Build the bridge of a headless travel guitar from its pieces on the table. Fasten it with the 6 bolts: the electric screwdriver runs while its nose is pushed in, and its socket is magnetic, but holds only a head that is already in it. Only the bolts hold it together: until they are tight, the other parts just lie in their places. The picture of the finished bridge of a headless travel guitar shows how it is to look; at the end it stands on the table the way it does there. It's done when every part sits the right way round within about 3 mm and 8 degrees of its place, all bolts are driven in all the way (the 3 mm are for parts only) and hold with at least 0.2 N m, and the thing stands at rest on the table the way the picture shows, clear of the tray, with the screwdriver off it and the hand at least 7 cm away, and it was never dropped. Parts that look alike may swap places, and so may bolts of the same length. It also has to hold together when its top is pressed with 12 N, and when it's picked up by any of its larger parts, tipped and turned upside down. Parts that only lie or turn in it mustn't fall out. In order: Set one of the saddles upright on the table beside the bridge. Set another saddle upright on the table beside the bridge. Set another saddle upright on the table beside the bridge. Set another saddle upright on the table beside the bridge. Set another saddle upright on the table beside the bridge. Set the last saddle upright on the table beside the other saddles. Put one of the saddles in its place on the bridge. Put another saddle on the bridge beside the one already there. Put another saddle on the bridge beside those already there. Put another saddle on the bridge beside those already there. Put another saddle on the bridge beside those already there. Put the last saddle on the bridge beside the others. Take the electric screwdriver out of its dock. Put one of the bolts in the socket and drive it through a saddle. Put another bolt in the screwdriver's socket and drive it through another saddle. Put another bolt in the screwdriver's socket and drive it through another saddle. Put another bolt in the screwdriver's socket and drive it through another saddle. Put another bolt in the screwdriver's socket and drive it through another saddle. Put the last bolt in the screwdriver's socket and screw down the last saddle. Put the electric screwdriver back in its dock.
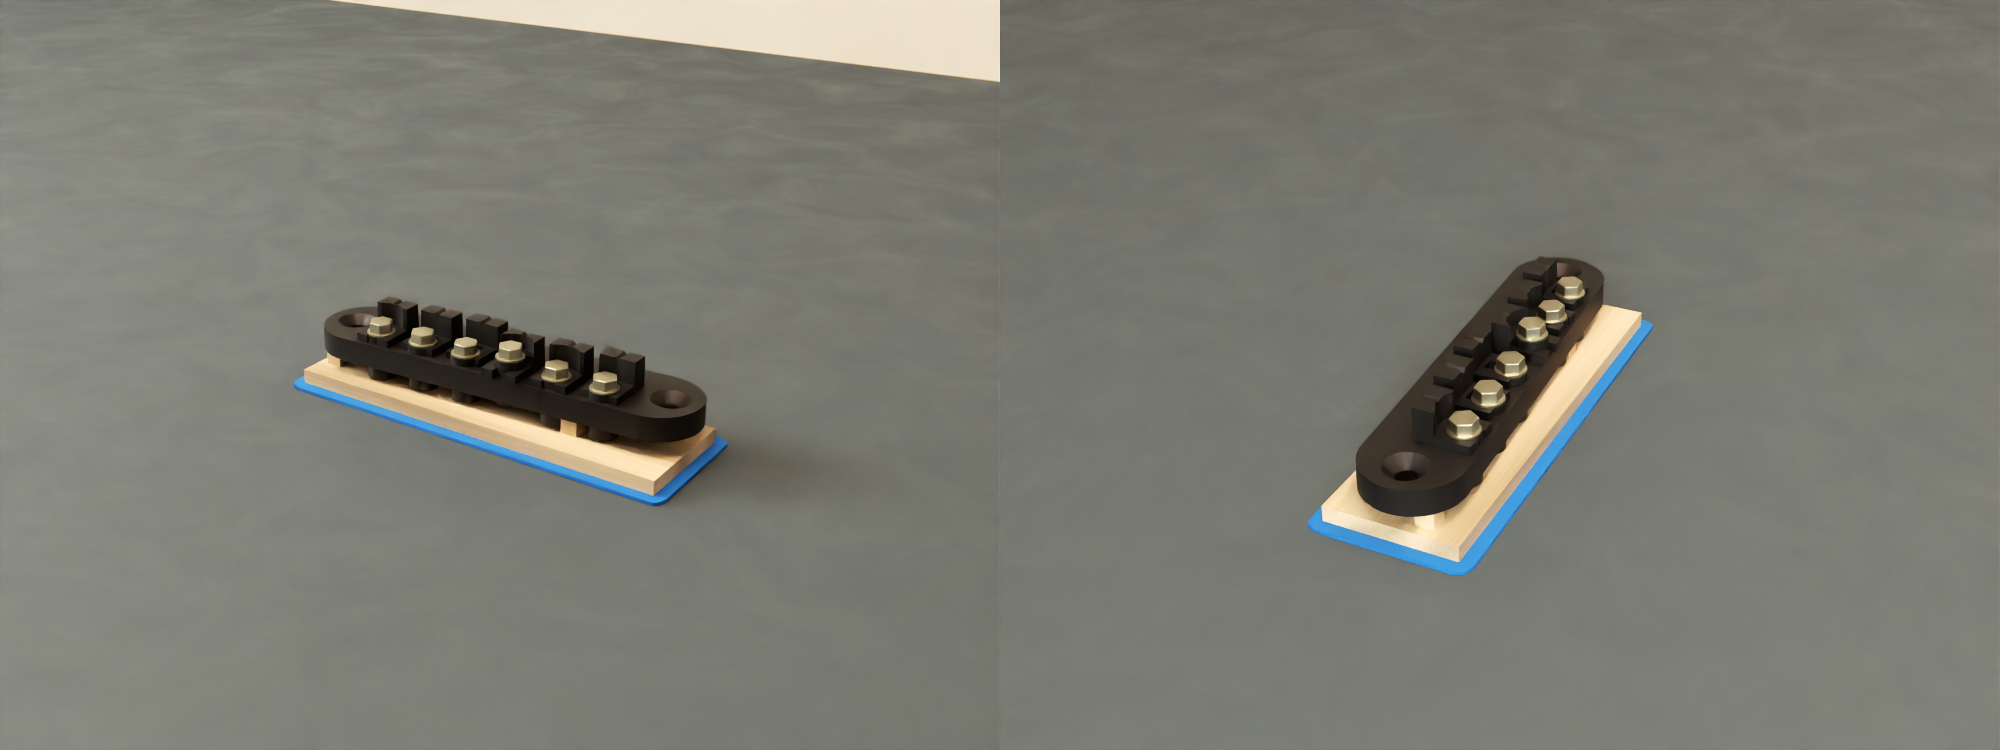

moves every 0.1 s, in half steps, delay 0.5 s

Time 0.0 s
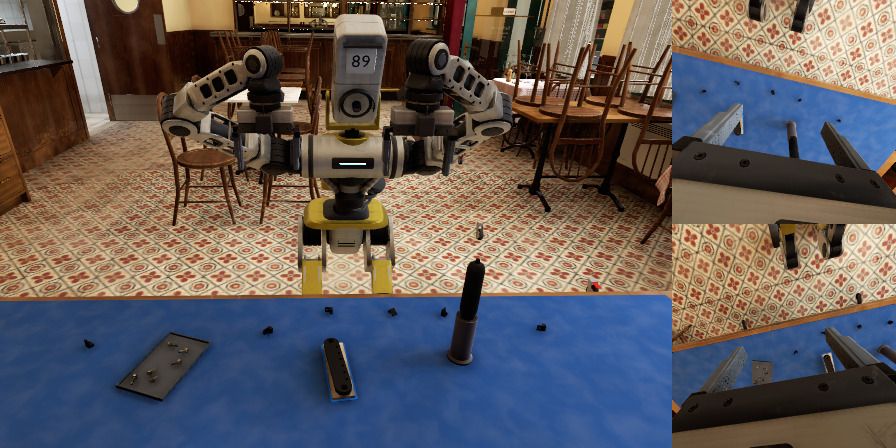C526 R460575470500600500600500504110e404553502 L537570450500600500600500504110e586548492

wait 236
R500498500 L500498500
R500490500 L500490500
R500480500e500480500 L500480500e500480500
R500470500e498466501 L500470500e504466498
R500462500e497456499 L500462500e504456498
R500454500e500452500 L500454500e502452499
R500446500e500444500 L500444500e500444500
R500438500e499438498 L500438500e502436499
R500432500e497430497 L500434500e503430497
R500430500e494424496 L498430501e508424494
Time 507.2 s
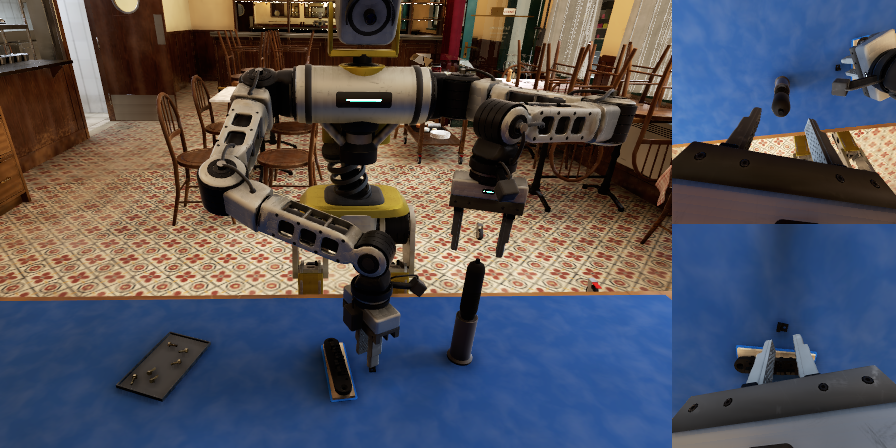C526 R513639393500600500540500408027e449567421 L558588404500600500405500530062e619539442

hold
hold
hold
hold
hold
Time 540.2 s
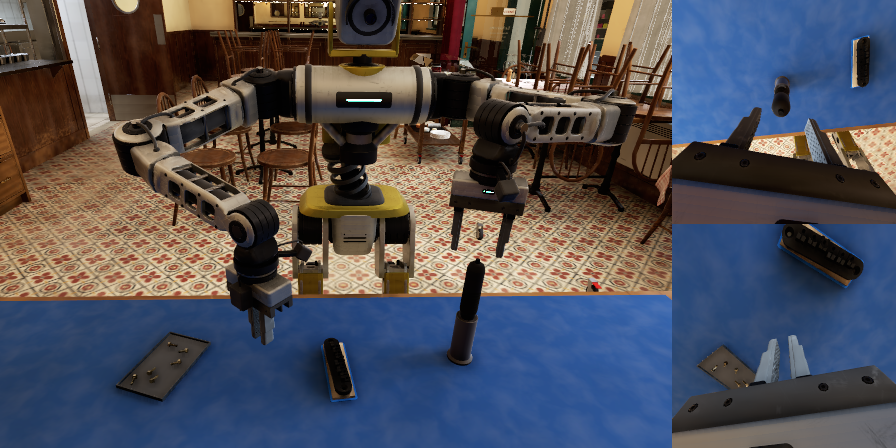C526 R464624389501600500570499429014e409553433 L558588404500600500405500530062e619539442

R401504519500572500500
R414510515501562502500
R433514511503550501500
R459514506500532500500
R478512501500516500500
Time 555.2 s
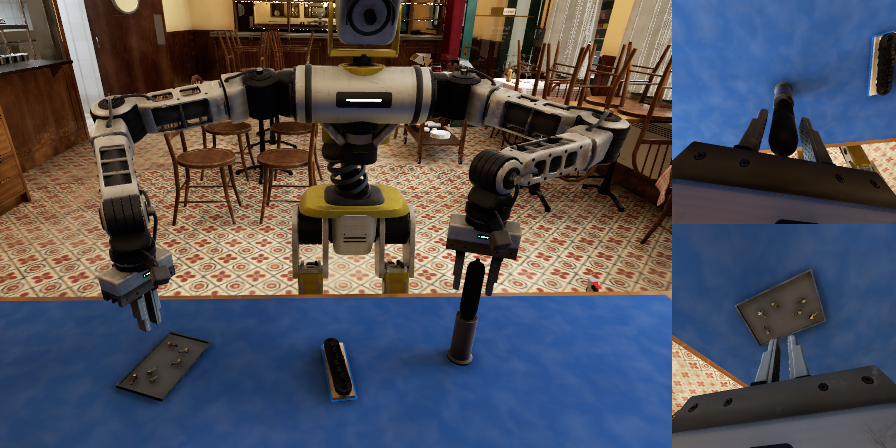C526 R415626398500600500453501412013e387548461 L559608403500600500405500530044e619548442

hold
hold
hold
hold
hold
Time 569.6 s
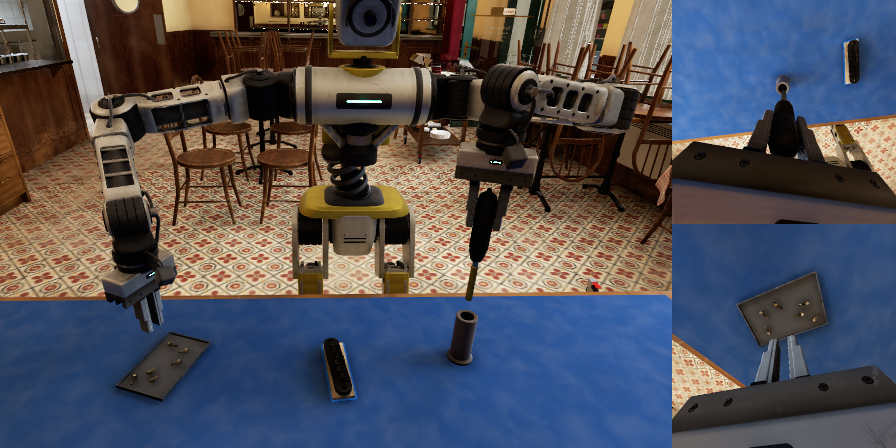C526 R416627399500600500460500408013e387548461 L558576403500600500406500533031e618534441

R503520503499490498500 L404502520501544502500
L403508518501532502500e422496463
L403512518500522500500
L404514520498512501500
L407516518
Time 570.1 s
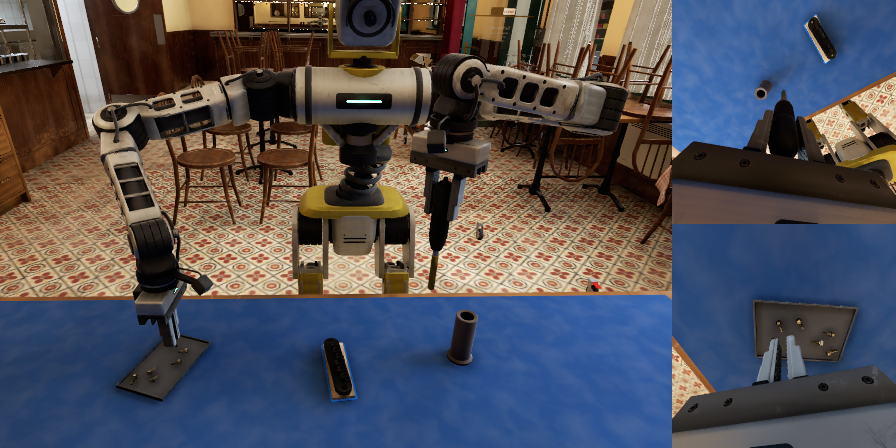C526 R421639402500600501502501400010e389552458 L538573408500600500428500570031e607533432

L411520517
L418524518
L434524515500500500500e438504495
L453522513
L477516506
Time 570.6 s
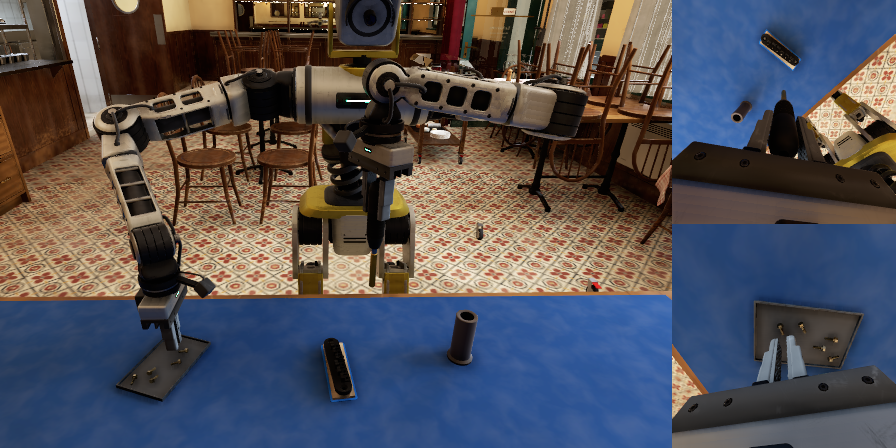C526 R421641402501600500504500400010e389553458 L512576413500600500446500584031e585532422

L491510504
hold
L500500500
hold
hold
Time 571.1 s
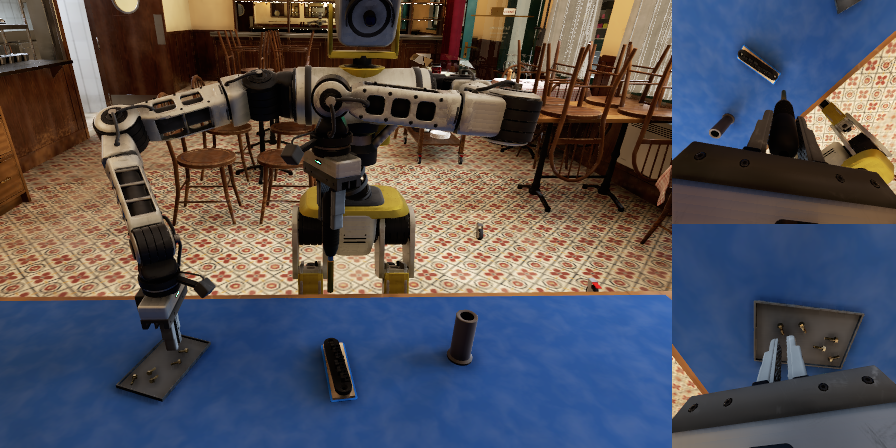C526 R421641402501600500504500400010e389553458 L494583417500600500446500584031e567534420

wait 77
R502504499500498500500
R506506499500496500500
R507508501501494502500
R508508503501494502500
R505508502500496500500
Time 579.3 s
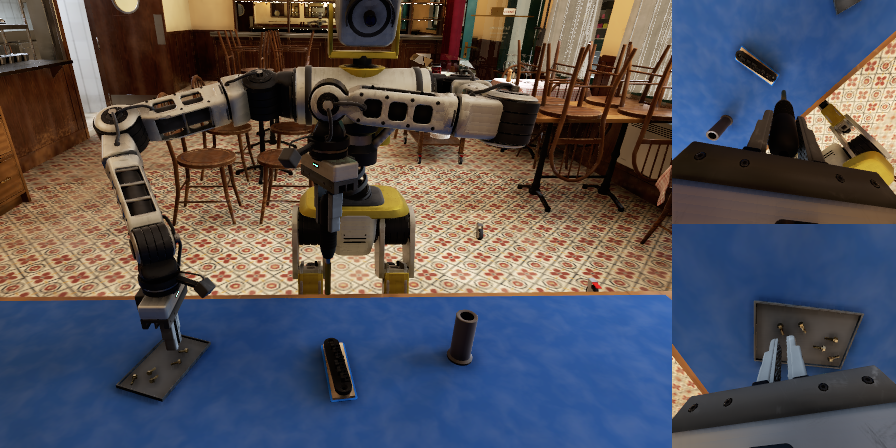C526 R421641402501600500504500400010e389553458 L494584417499600500446500584031e566535420

R503510501
R500510500500498500500
R500508500
R500508500
R500510500
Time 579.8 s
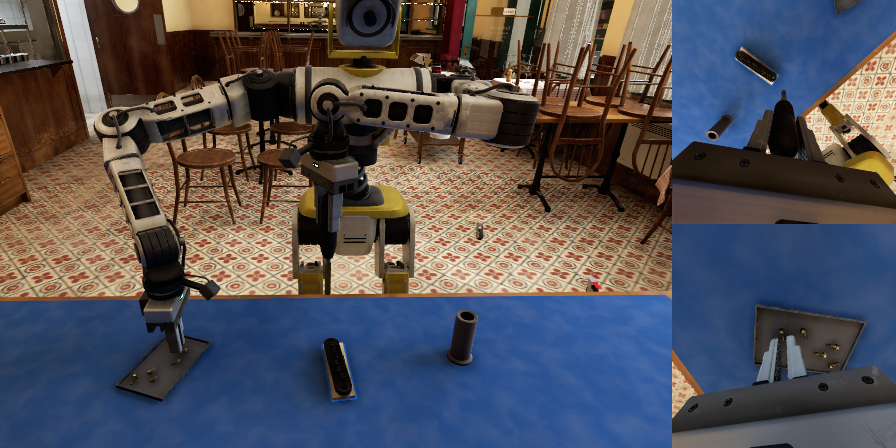C526 R423643403500600501508500400010e390554457 L494584417499600500446500584031e566535420

R500510500
R500508500
R500500500
hold
hold
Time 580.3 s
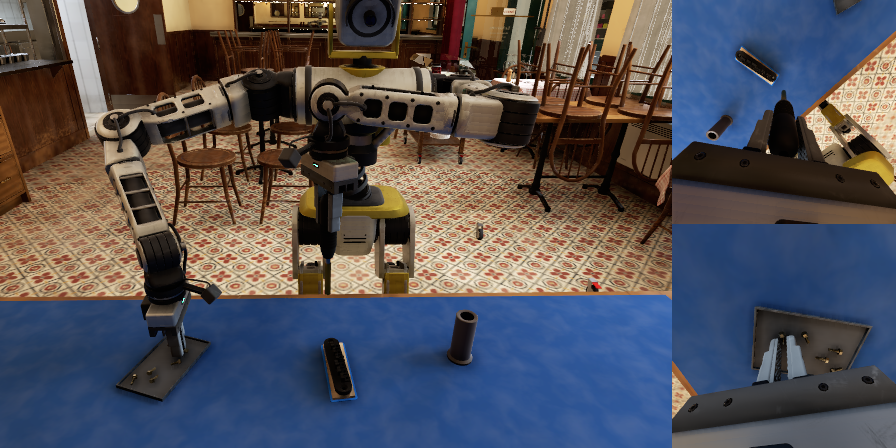C526 R423645403500600500509500400010e391555456 L494584417499600500446500584031e566535420

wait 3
R500500500500500500497
hold
R500500500500500500497
hold
hold
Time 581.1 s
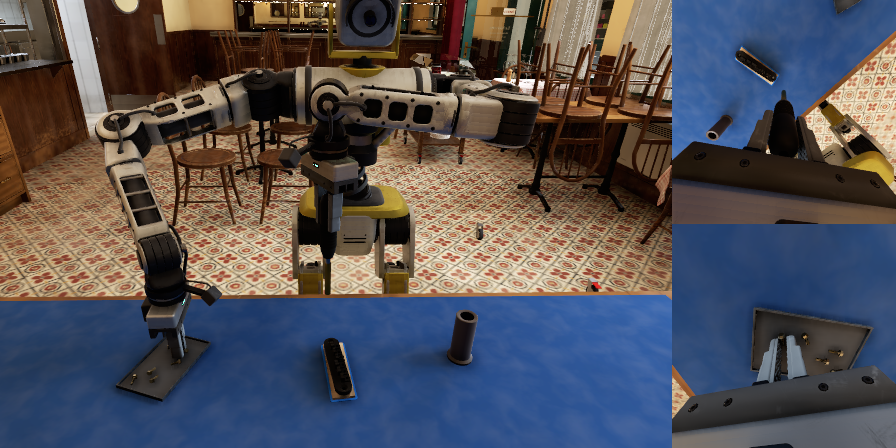C526 R423646402500600500509500400010e391555456 L494584417499600500446500584031e566535420

hold
hold
R500500500500500500507
hold
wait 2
R500500500500500500507
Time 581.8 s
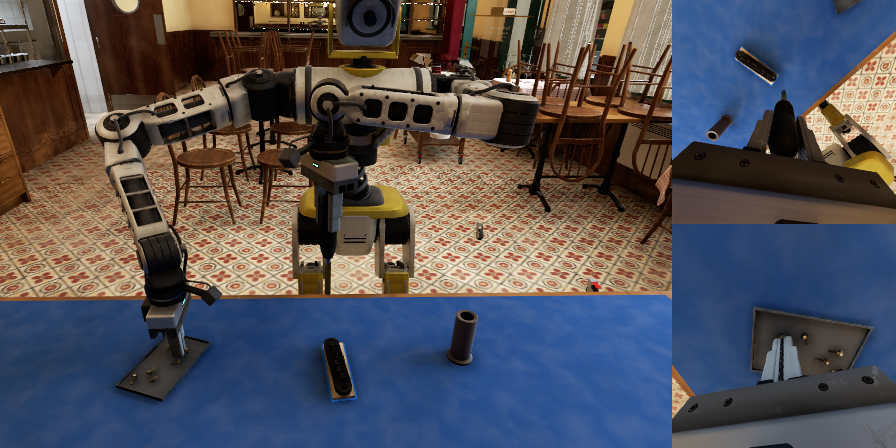C526 R423646402500600500509500400003e391555456 L494584417499600500446500584031e566535420

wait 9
R500500500500500500509
R500496500
R500490500
R503482501499502498500
R505472502
R518466505499504489509
R535462510501508478500
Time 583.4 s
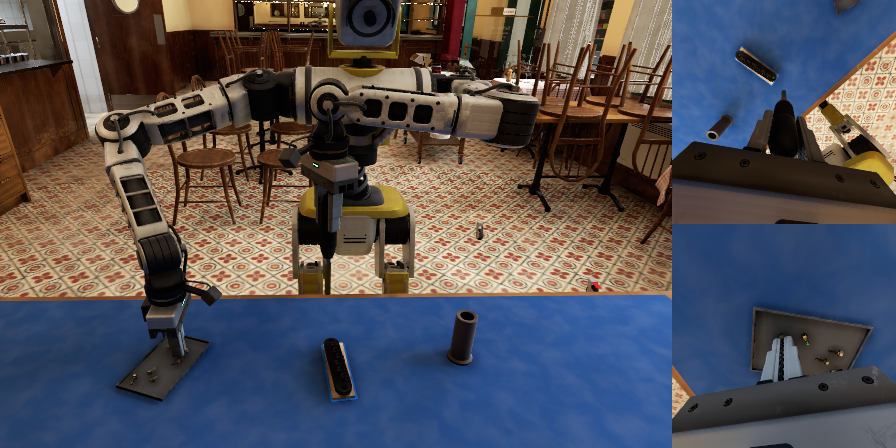C526 R423646402500600500509500400003e391555456 L494584417499600500446500584031e566535420

R556466516501514464500
R572472518500518452500
R583476522499520445500
R588478524496522444500
R590482523495522445500
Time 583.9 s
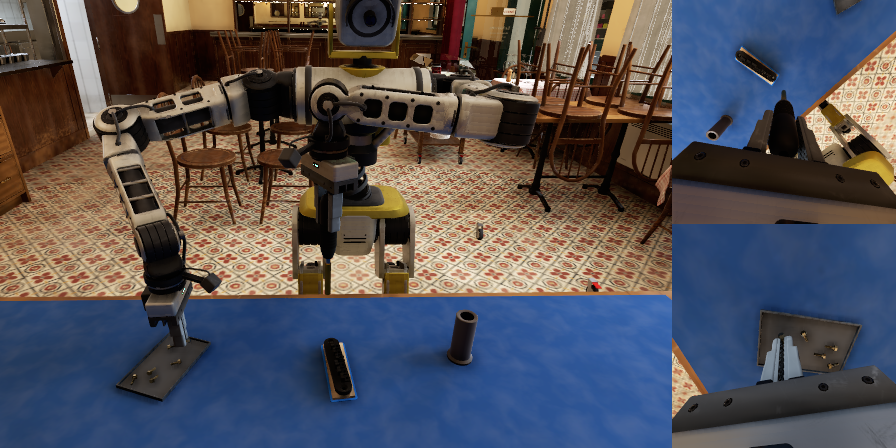C526 R426639403506600500506499400004e389553458 L494584417499600500446500584031e566535420

R587484522492520444500
R584486521490520445500
R582488520487520449500
R577492520486520451500
R570496518486518456500
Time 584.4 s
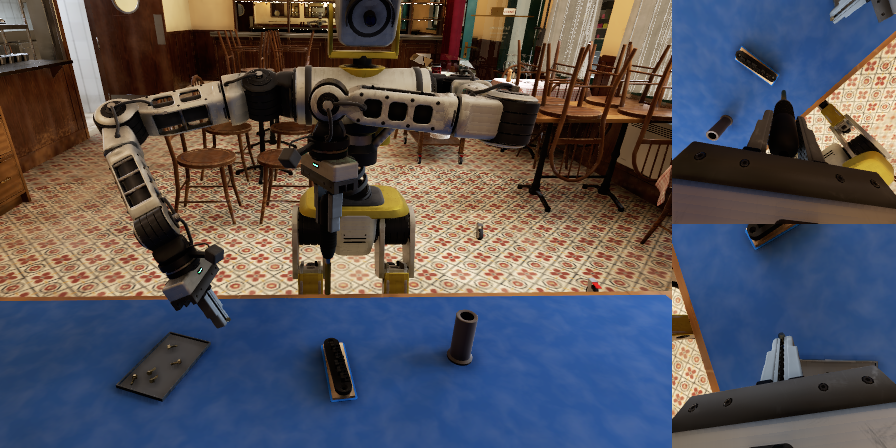C526 R447632409549587494488500401004e386551466 L494584417499600500446500584031e566535420

R567498517485518458500e513560525
R565500516484516461500
R561502514485516463500
R561504509487514466500
R559506504487514471500
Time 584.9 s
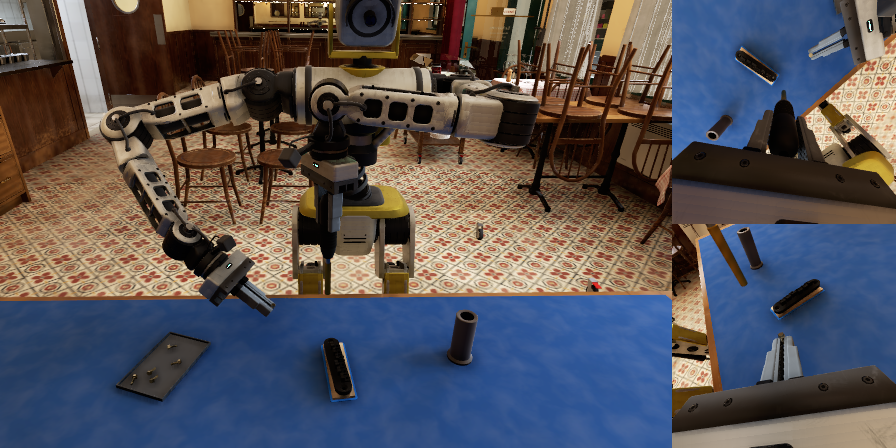C526 R469629414580554474470500405004e385556472 L494584417499600500446500584031e566535420

R549506497489510481500
R537504494496504491500
R525502493
R515502493500500500500
R505502497
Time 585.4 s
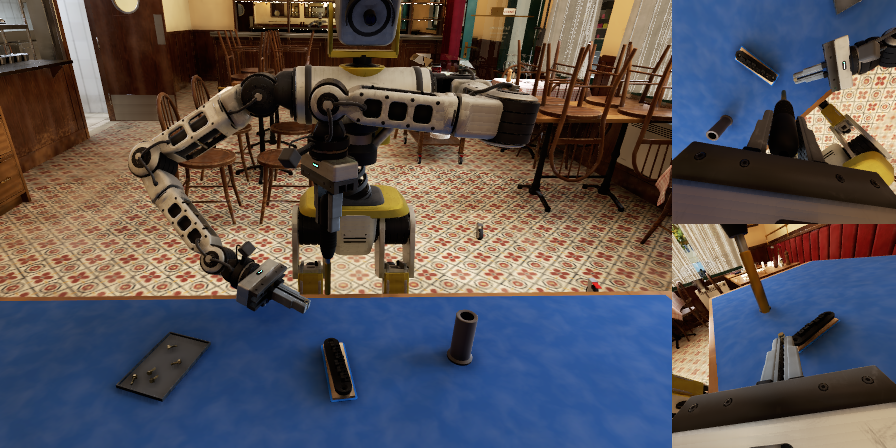C526 R486629417588520457456501410004e392577481 L494584417499600500446500584031e566535420

hold
hold
hold
hold
hold
